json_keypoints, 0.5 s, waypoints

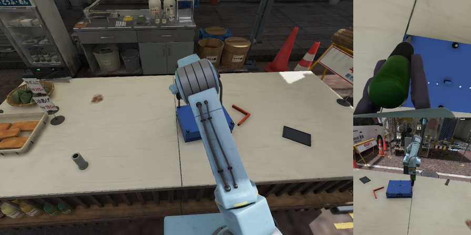R 770 112 251, 50 11 -86, 49 -86 17, 31. Base. Camera 20 181 806, 69 -4 -72, -6 -100 0
{"arm": {"points": [710.4, 98.3, 354.8, 757.6, 133.7, 247.3, 782.1, 90.2, 255.7]}, "base": [0.0, 0.0, 0.000]}

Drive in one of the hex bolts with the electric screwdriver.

{"arm": {"points": [689.8, 112.3, 349.1, 753.3, 127.8, 248.0, 762.4, 110.7, 253.1]}}
